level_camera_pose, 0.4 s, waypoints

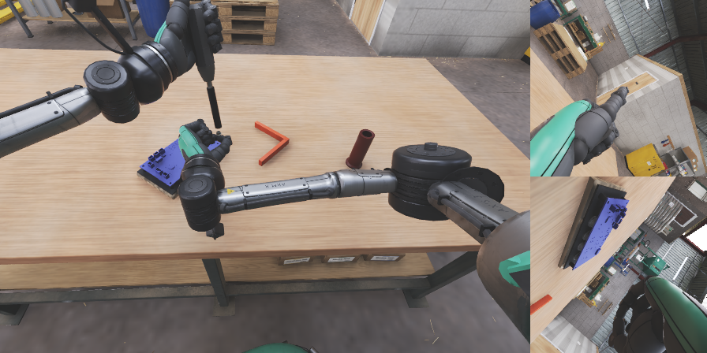R -78 347 411, 46 10 88, -88 18 44, 0, tips 18 40 106, 19 54 107, 7 45 63, -10 43 56, -22 42 51. L -48 133 454, 92 -20 34, 34 -4 -94, 0, tips 66 -95 80, 21 -43 79, 5 -39 76, -11 -37 73, -29 -46 75. Base. Head -18 42. Camera 517, 3 76 65, 100 -4 0
R481587353546510588412518544000t500500500i500500500m500500500r500500500l500500500 L488533364592480534534496406000t500500500i500500500m500500500r500500500l500500500 B500500500 E500500

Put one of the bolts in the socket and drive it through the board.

R480587353t501512493i503487491m500499501 L489534360596478516516498401000t498500500i500499497m500499496r500500496l500500499
